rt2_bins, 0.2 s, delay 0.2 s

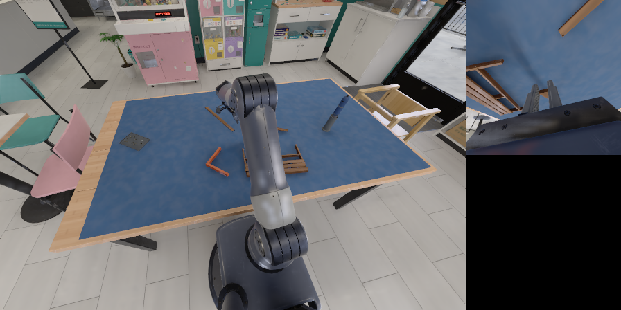R 631 -54 112, 0 -43 -90, 100 0 0, 18. Base. Camera 14 138 687, 59 -12 -80, -20 -98 0

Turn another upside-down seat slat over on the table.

0 128 132 109 156 127 128 221 128 128 128
